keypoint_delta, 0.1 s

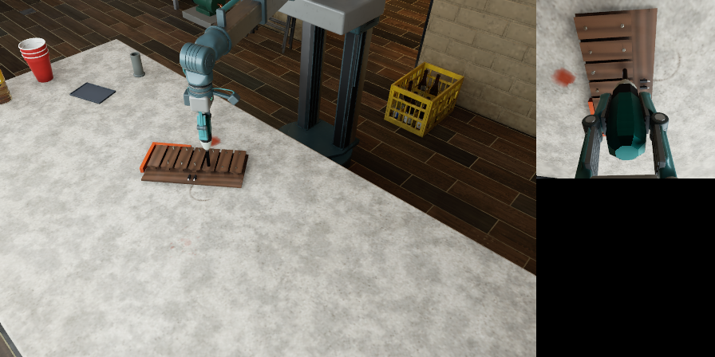R -185 777 1043, -1 100 -1, -13 -1 -99, 33. Base. Camera 936, 0 68 73, 100 0 0

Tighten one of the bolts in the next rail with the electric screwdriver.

R498496505501500478505500514
